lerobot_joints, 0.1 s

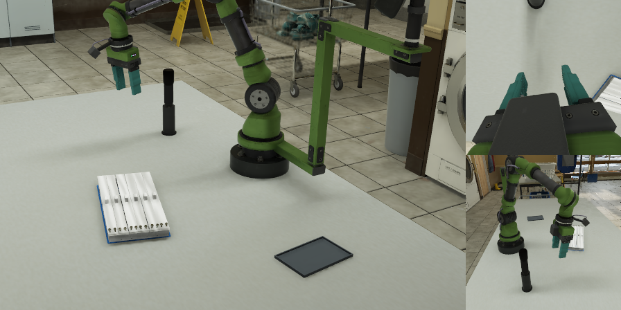R joints 44 21 -3 93 -29 84 93, 267 -315 941, -13 -1 -99, -29 96 3, 62. Camera 950 1445 1538, -47 -79 -40, -87 50 3
{"j1.pos": 44.1, "j2.pos": 20.7, "j3.pos": -3.4, "j4.pos": 93.1, "j5.pos": -29.1, "j6.pos": 84.3, "j7.pos": 93.2, "grip.pos": 66}

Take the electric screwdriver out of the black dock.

{"j1.pos": 45.0, "j2.pos": 23.1, "j3.pos": -5.9, "j4.pos": 89.7, "j5.pos": -30.0, "j6.pos": 88.9, "j7.pos": 96.7, "grip.pos": 66}
